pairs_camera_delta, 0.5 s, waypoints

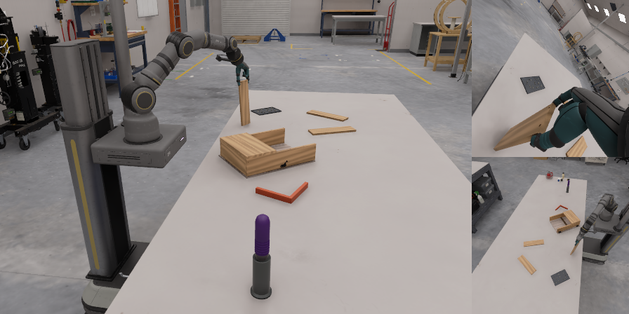R 37 -367 1821, 6 93 36, 65 -31 70, 37, tips 13 6 105, 13 73 106, 5 38 53. Base. Camera 607, -1 -92 -40

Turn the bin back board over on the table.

position x=-2 y=-28 z=-10 rotation rx=+0.6 ry=-0.2 rz=+0.6 grip=-16 thumb thumb_x=+0 thumb_y=+10 thumb_z=+0 index index_x=+1 index_y=-10 index_z=+0 middle middle_x=+0 middle_y=+0 middle_z=+0
